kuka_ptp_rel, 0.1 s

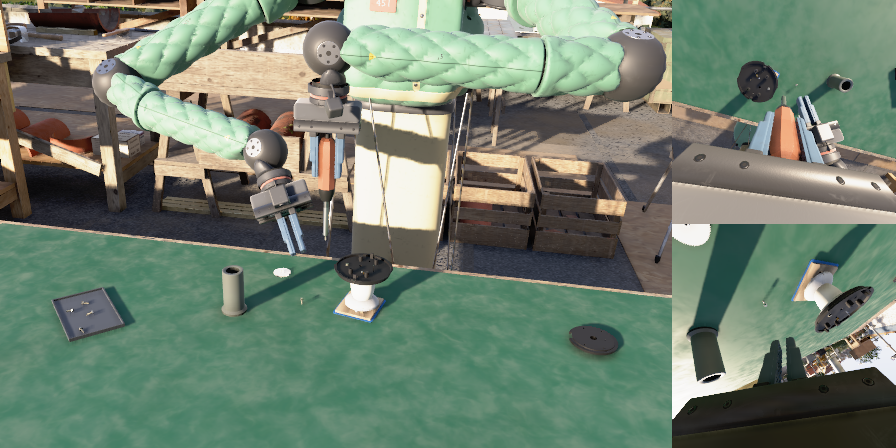R joints 44 52 -72 120 29 -46 -117, 695 -121 110, 57 45 -69, -33 89 31, 8. L joints 79 23 -85 105 79 -93 85, 702 -65 273, 1 0 -100, 8 -100 0, 29. Torso joints 773. Base. Camera 1753 144 668, -89 -16 -42, -19 98 3

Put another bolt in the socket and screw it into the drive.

R: PTP_REL {A1 -0.13, A2 -0.58, A3 0.57, A4 -0.54, A5 1.60, A6 -0.96, A7 2.13}
R: GRIP(9.3)
L: PTP_REL {A1 0.01, A2 0.80, A3 -0.17, A4 0.83, A5 0.03, A6 0.16, A7 -4.04}
L: GRIP(0.0)
